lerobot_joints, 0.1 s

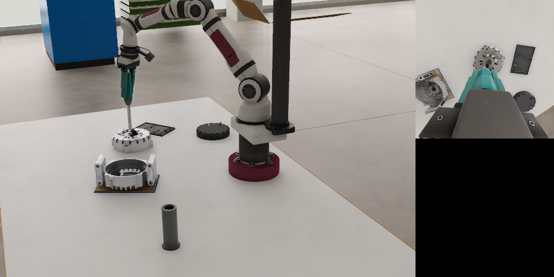R joints 48 32 78 -20 71 -19, 329 -372 976, 10 -11 -99, -75 -66 0, 31. Camera 748 1583 1561, -32 -87 -36, -93 36 -2
{"j1.pos": 48.5, "j2.pos": 32.5, "j3.pos": 78.3, "j4.pos": -19.8, "j5.pos": 71.0, "j6.pos": -19.5, "grip.pos": 39}

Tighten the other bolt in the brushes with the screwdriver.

{"j1.pos": 48.4, "j2.pos": 32.0, "j3.pos": 79.9, "j4.pos": -19.3, "j5.pos": 69.8, "j6.pos": -19.0, "grip.pos": 26}
